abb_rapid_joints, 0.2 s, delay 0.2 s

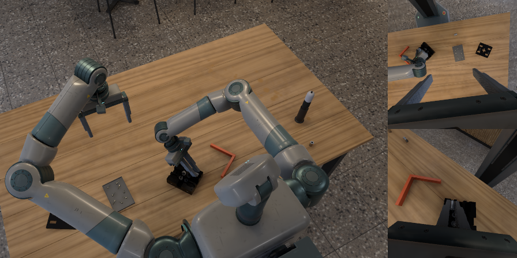R joints 87 6 -114 90 113 -90 44, 445 -40 61, -47 -33 -82, -57 82 0, 15. L joints 107 40 -72 99 -72 115 -115, 561 236 448, 0 0 -100, 0 100 0, 128. Torso joints 692. Base. Camera -162 278 1403, 50 -26 -83, -45 -90 1
T_ROB_R: MoveAbsJ [87.3,6.5,-113.7,89.5,112.9,-90.4,44.0], vmax, fine, tool0;
T_ROB_R: g_MoveTo 15.1;
T_ROB_L: MoveAbsJ [106.6,40.3,-72.4,99.0,-71.6,115.2,-115.2], vmax, fine, tool0;
T_ROB_L: g_MoveTo 128.0;
Set_torso [692.4];
Set_base [0.0,0.0,0.0];

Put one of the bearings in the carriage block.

T_ROB_R: MoveAbsJ [86.4,6.1,-113.9,88.0,113.7,-91.5,43.0], vmax, fine, tool0;
T_ROB_R: g_MoveTo 0.1;
Set_base [-0.1,0.2,0.0];
